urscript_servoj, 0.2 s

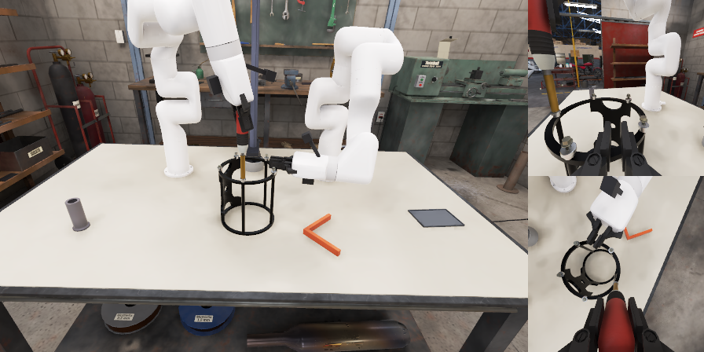R joints 13 7 19 88 12 82 99, 477 -10 367, -8 24 -97, 92 38 2, 31. L joints -8 12 6 142 79 94 -154, 379 90 204, -18 -98 0, -98 18 -1, 12. Camera 1145 40 559, -89 1 -46, 0 100 3
servoj([0.2352, 0.1232, 0.3372, 1.5372, 0.2081, 1.4308, 1.7217]) # right
rq_move(168) # right
servoj([-0.1383, 0.2024, 0.1129, 2.4849, 1.3782, 1.6450, -2.6939]) # left
rq_move(220) # left

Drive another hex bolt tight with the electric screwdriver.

servoj([0.2354, 0.1286, 0.3370, 1.5543, 0.2087, 1.4190, 1.7202]) # right
rq_move(255) # right
servoj([-0.1365, 0.2080, 0.1127, 2.4883, 1.3766, 1.6340, -2.7010]) # left
